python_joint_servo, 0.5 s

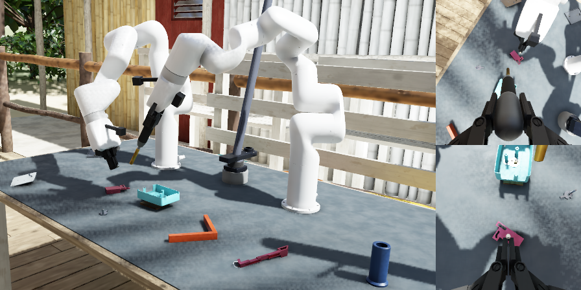R joints 82 -18 -78 147 15 41 -105, 414 -216 106, -9 45 -89, 99 16 -2, 2. L joints 139 35 -118 125 62 69 -65, 415 -2 288, 8 -49 -87, -89 -42 16, 35. Camera 1287 1016 518, -74 -64 -22, -66 75 4
right.servo_j([1.438, -0.313, -1.354, 2.560, 0.262, 0.719, -1.830])
right.gripper.move(0.002)
left.servo_j([2.418, 0.608, -2.053, 2.188, 1.091, 1.207, -1.139])
left.gripper.move(0.035)

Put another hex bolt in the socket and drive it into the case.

right.servo_j([1.997, -0.359, -1.736, 2.446, 0.394, 0.634, -1.822])
right.gripper.move(0.000)
left.servo_j([2.419, 0.606, -2.055, 2.187, 1.091, 1.208, -1.140])
left.gripper.move(0.000)
